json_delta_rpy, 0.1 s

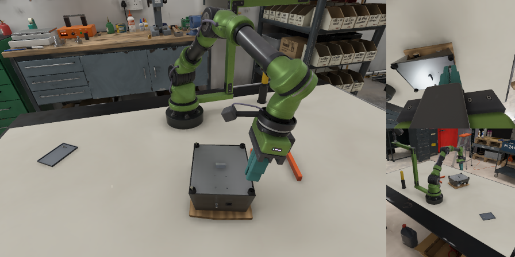R 520 64 152, -3 -19 -98, 97 -25 2, 6. Camera 825 -128 505, -82 16 -56, 22 97 -4

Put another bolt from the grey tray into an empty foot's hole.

{"arm": {"position": {"x": 2.3, "y": 3.9, "z": -6.7}, "rotation": {"roll": 0.2, "pitch": 0.1, "yaw": 0.1}, "grip": 0.00}}
